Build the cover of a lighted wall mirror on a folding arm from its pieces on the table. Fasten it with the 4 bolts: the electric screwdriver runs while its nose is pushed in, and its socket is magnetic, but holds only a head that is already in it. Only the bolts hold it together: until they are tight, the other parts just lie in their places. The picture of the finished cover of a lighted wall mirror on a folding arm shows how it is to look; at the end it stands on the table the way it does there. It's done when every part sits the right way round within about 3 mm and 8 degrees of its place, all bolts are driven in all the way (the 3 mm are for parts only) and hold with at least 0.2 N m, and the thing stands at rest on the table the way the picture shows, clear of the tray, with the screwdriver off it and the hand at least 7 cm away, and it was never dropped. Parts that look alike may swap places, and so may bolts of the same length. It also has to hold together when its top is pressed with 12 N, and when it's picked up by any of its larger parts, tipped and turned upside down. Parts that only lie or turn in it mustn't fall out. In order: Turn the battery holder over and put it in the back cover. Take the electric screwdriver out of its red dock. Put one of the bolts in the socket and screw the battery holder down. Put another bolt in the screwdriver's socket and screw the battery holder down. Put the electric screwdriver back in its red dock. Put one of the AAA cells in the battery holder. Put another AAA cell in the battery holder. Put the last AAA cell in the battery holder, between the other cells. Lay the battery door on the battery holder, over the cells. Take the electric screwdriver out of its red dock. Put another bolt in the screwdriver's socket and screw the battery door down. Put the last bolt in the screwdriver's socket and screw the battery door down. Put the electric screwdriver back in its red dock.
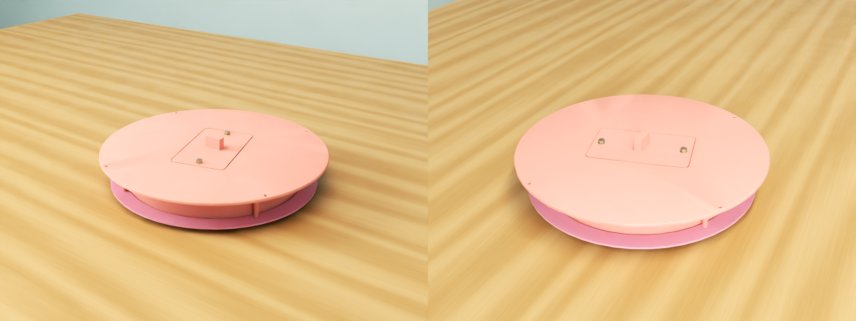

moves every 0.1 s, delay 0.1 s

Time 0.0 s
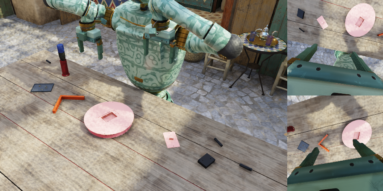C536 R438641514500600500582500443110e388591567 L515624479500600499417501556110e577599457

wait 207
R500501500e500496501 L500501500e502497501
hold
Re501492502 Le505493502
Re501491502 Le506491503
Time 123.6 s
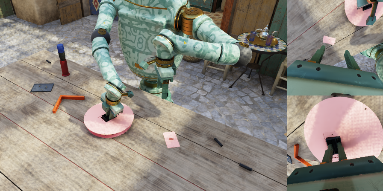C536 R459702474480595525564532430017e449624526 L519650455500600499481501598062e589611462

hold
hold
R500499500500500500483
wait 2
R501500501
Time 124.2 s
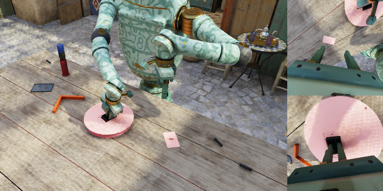C536 R459702474480595525564532430015e449624526 L519650455500600499481501598062e589611462

hold
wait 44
R500499500
R501497500
R501495499499500500500
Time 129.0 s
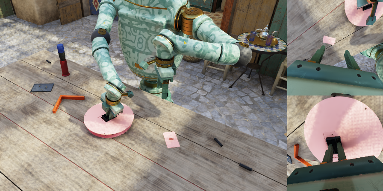C536 R459702474480595525564532430015e449624526 L519650455500600499481501598062e589611462

R501493499497500498500
R500493500493500495500
R499495501488501490500
R498495503485501487500
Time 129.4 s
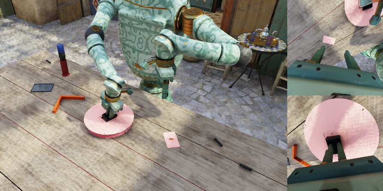C536 R460699474485597518565523428015e442621527 L519650455500600499481501598062e589611462

R499495503487501488500
R500496501491500492500
R500499500495500496500
hold
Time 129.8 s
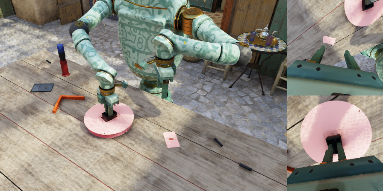C536 R459698474499600501566501425015e424617532 L518650455500600499481501598062e589611462

hold
hold
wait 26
R500501501501499500500
R500503501
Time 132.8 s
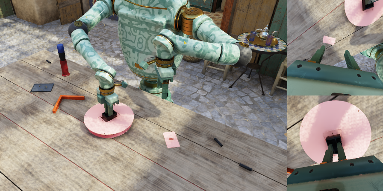C536 R459698474500600500566500425015e422618532 L519650455500600499481501598062e589611462

R500505501
R500505500
R500505500
R500505500
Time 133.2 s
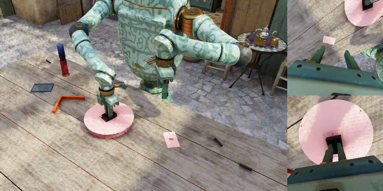C536 R459700474500600501567501426015e423619532 L519650455500600499481501598062e589611462

R500505500
R500504500
R500504501
R500505501
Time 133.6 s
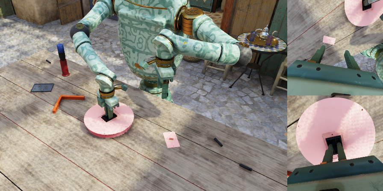C536 R459702474500600501567501426015e424621532 L519650455500600499481501598062e589611462

R500505500
R500504500
R500499500
hold
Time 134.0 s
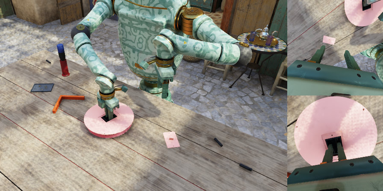C536 R459704474500600501567501425015e425622532 L519650455500600499481501598062e589611462

hold
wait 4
R499500501
R499501500
R499502500500499501500
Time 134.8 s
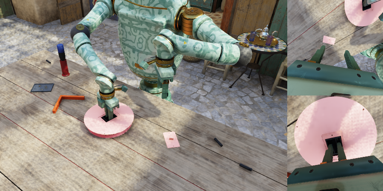C536 R459703474500600501567501426015e424622532 L519650455500600499481501598062e589611462

hold
R501501501
hold
R500501502
R500502502500500500500
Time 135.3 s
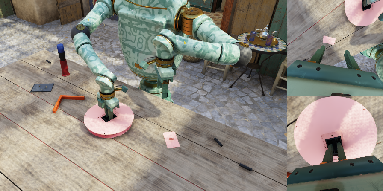C536 R459704474500600501567501426015e424622532 L518650455500600499481501598062e589611462

R499502502
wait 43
R500501502
R500501501
R501500500
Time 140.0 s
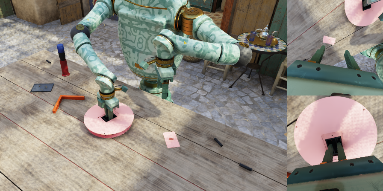C536 R459704474500600501567501426015e424622533 L519650455500600499481501598062e589611462

hold
R501500501500500500514
R501500501500500500503
hold
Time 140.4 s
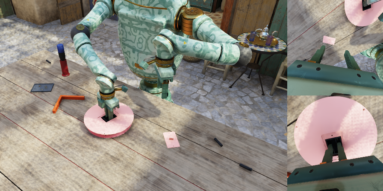C536 R459704475500600501567501426018e424622532 L518650455500600499481501598062e589611462

R500500500
hold
hold
hold
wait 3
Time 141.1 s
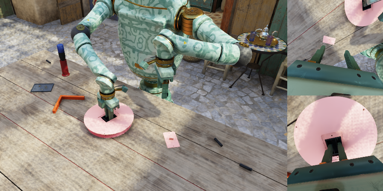C536 R459704474500600501567501426018e425622532 L519650455500600499481501598062e589611462

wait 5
R500499501
R500497501
R500494500
R500492500
R500488500
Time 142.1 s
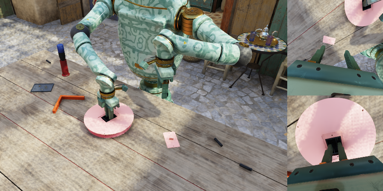C536 R459702474500600501567501426018e424621532 L519650455500600499481501598062e589611462

R500484500
R501483500
R500486500
R500491501
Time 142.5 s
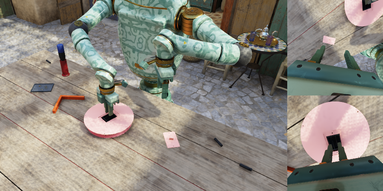C536 R459696474500600501567501426018e423617532 L519650455500600499481501598062e589611462

hold
hold
hold
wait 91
R500499500500500500503
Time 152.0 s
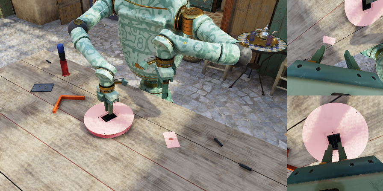C536 R459695474500600501567501426018e422616532 L519650455500600499481501598062e589611462

R500496501500498500500
R500490502500496500492
R497478503500492500500
R495466503500487500497
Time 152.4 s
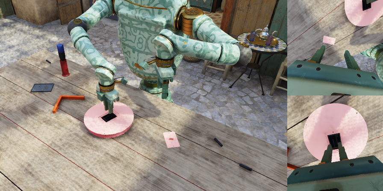C536 R459693475500600501569501428013e422615532 L519650455500600499481501598062e589611462

R491458505500482499500
R487455509500478499500
R480460515500477500500 L498499504
R472467521500476500500 L494499508
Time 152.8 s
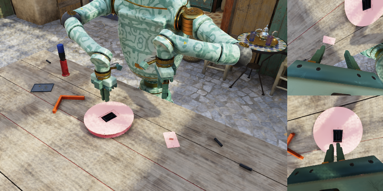C536 R455674477500600500587500451009e412603537 L518650455500600499481501598062e589611462

R466478525500476500500 L486500516
R461486529501477500500 L478501526
R459491531501480500500 L472501533
R458492531501482500500 L468500537
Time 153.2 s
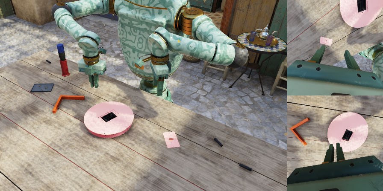C536 R442665487500600500598500480009e400601547 L513650461500600499481501598062e584611460

R459493530501485500500 L467500538
R459493530501489500500 L467500538
R458492529501493500500 L467500538e452499494
R458492529501496500500 L467500537
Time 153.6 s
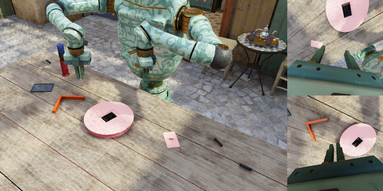C536 R425662499500600500600500502009e388601564 L498651477500600498481501598062e566609455

R459493529 L467502537
R459493529 L467502538e450499505
R459493529 L468502539
R460492529 L468502540
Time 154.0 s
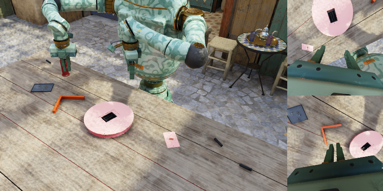C536 R407659511501600500600499506009e381600581 L484651493500600499481501598062e544608455

R460493529 L467502539e451499516
R459493529 L467501538
R459494530 L467502539
R460494530 L466502538e456502525
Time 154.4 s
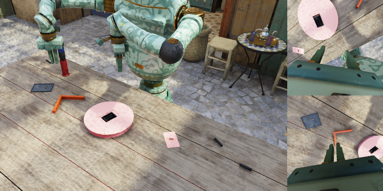C536 R389656524501600500600499506009e378600597 L469652510500600499481501598062e522606462

R461493529500500501500 L466501538
R461492528 L467501539
R463492527 L469500538e465501532
R465493526 L472500535
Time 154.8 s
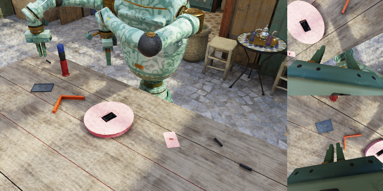C536 R371653536500600500600500506009e378601609 L455653527500600499481501598062e503605474

R472495520 L478501526
R481496513 L485501516
R491498507 L492500508
hold
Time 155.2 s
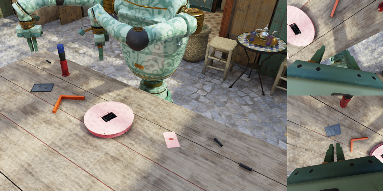C536 R359651545500600500600500506009e379601615 L445654538500600499481501598062e493605485

R500499500
hold
hold
hold
